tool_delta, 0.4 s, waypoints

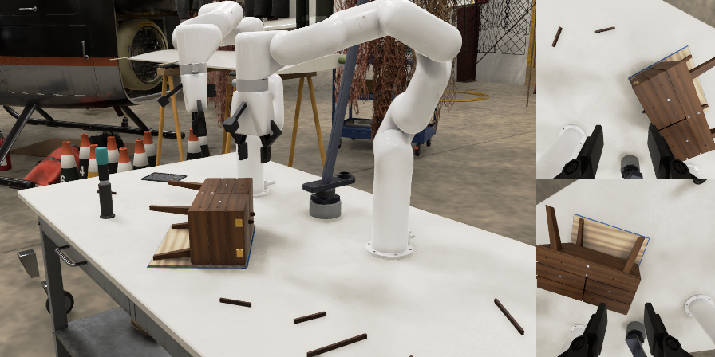R -200 326 1679, 6 100 -7, -25 9 97, 47. L -40 339 1420, 0 100 0, -85 0 53, 56. Camera 635, 0 27 96, 100 2 0

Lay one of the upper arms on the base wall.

R498481506512492559473 L559468554500500439464
